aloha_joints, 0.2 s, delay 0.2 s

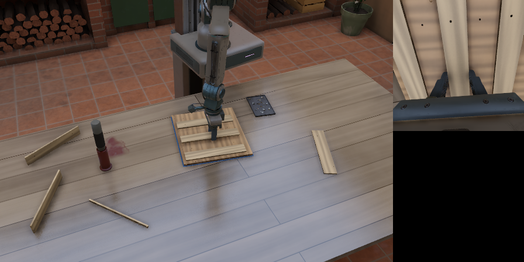R joints 29 53 -4 123 32 6 46, 388 -210 25, 0 0 -100, -95 32 0, 42. Torso joints 604. Base. Camera 1375 -875 1097, -64 38 -66, 52 86 0
[0.508, 0.923, -0.067, 2.140, 0.555, 0.099, 0.799, 0.38, 0.604, 0.000, 0.000, 0.000]

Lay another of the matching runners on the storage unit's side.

[0.508, 0.923, -0.067, 2.140, 0.555, 0.099, 0.799, 0.52, 0.604, 0.000, 0.000, 0.000]
